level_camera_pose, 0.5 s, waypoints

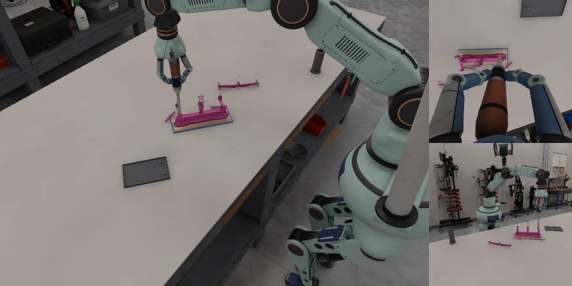R -132 606 861, 3 100 0, -95 2 30, 22, tips 0 -25 145, 15 7 144, -14 6 144. Base. Camera 836, 0 73 69, 100 1 0
R467652465503600500405502530022t500500500i500500500m500500500 B500500500

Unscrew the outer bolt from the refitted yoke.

R467651464502600503417503444007t500531482i476481481m523481481
